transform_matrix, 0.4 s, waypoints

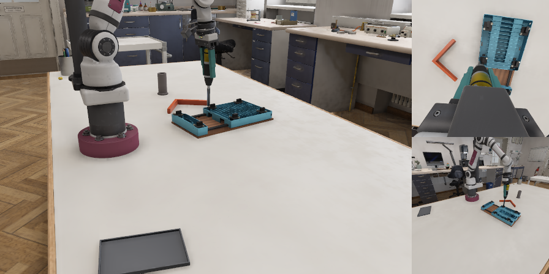R 375 143 917, 10 3 -99, 22 -98 -1, 33. Camera -107 -1009 1186, 35 86 -38, 93 -38 0
matrix: 0.970 0.221 0.103 0.375 0.219 -0.975 0.033 0.143 0.107 -0.010 -0.994 0.917; gripper: 0.033

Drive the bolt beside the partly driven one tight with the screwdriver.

matrix: 0.968 0.222 0.119 0.370 0.220 -0.975 0.028 0.142 0.122 -0.001 -0.993 0.915; gripper: 0.001
